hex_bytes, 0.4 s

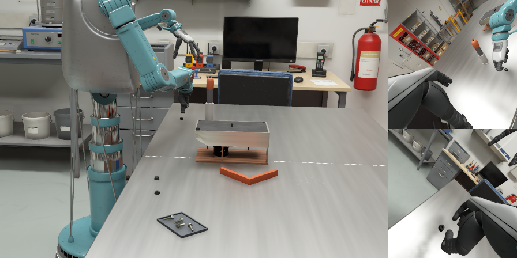R -39 531 2221, 1 100 5, 8 -5 100, 15, tips 17 25 107, 17 68 108, 7 43 74. L -37 310 2468, 0 100 0, -91 0 42, 96, tips 15 12 123, 21 -106 124, 4 -106 125. Base. Camera 1323, 0 26 96, 100 -2 0

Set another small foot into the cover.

802806821800800800D7A800800800800800800800800800800800800800800800000800800800800800800800800800800800800
